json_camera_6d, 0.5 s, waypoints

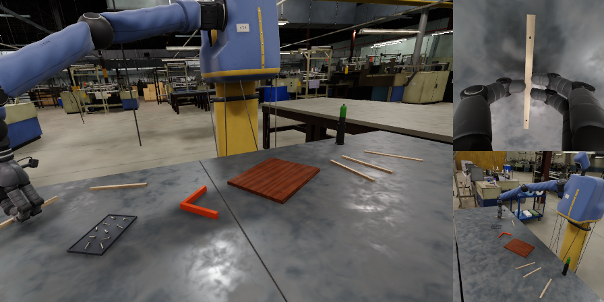R -600 193 630, 4 95 32, 95 6 -31, 7, tips 0 -16 158, 15 13 159, -15 14 159. Base. Camera 374, -6 -95 -31
{"arm": {"position": [-0.600, 0.193, 0.630], "rotation": [0.308, -0.313, 0.899, 0.951, 0.058, -0.305], "gripper": 0.007, "thumb": [0.000, -0.016, 0.158], "index": [0.015, 0.013, 0.159], "middle": [-0.015, 0.014, 0.159]}, "base": [0.000, 0.000, 0.000]}

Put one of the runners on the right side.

{"arm": {"position": [-0.491, 0.159, 0.651], "rotation": [0.211, -0.324, 0.922, 0.976, 0.014, -0.219], "gripper": 0.000, "thumb": [0.000, -0.014, 0.157], "index": [0.015, 0.011, 0.159], "middle": [-0.015, 0.011, 0.158]}, "base": [0.000, 0.000, 0.000]}
